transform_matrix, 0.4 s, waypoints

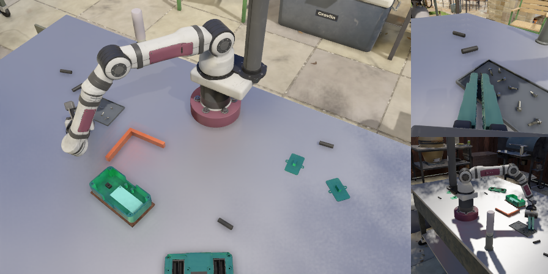R 231 -381 15, -71 -62 -34, -66 75 0, 6. Camera 783 442 936, -54 -34 -77, -52 86 -1
matrix: -0.254 -0.657 -0.710 0.231 -0.219 0.754 -0.620 -0.381 0.942 -0.002 -0.335 0.015; gripper: 0.006

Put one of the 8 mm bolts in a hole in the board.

matrix: -0.264 -0.651 -0.711 0.231 -0.217 0.759 -0.614 -0.381 0.940 -0.007 -0.342 0.014; gripper: 0.003
